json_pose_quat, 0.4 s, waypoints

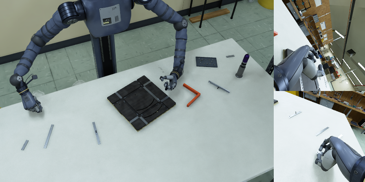R 298 -548 33, 5 34 -94, 99 -10 2, 2, tips 18 34 106, 18 59 108, 7 45 63, -10 43 56, -22 42 50. L 490 170 135, 0 -95 31, -100 0 0, 13, tips 17 -27 107, 18 -66 108, 6 -43 75, -10 -40 66, -21 -39 60. Base. Camera 1427 -424 1369, -58 27 -77, 41 91 0
{"right": {"position": [0.298, -0.548, 0.033], "rotation": [0.111, -0.730, -0.660, -0.137], "gripper": 0.002, "thumb": [0.018, 0.034, 0.106], "index": [0.018, 0.059, 0.108], "middle": [0.007, 0.045, 0.063], "ring": [-0.010, 0.043, 0.056], "little": [-0.022, 0.042, 0.050]}, "left": {"position": [0.490, 0.170, 0.135], "rotation": [0.573, 0.414, -0.416, 0.572], "gripper": 0.013, "thumb": [0.017, -0.027, 0.107], "index": [0.018, -0.066, 0.108], "middle": [0.006, -0.043, 0.075], "ring": [-0.010, -0.040, 0.066], "little": [-0.021, -0.039, 0.060]}, "base": [0.000, 0.000, 0.000]}

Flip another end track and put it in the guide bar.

{"right": {"position": [0.324, -0.481, 0.089], "rotation": [0.222, -0.755, -0.600, -0.145], "gripper": 0.000, "thumb": [0.018, 0.040, 0.103], "index": [0.019, 0.054, 0.105], "ring": [-0.010, 0.042, 0.056], "little": [-0.021, 0.042, 0.051]}, "left": {"position": [0.490, 0.165, 0.134], "rotation": [0.573, 0.415, -0.416, 0.572], "thumb": [0.017, -0.027, 0.106], "index": [0.017, -0.067, 0.108], "little": [-0.022, -0.039, 0.060]}}
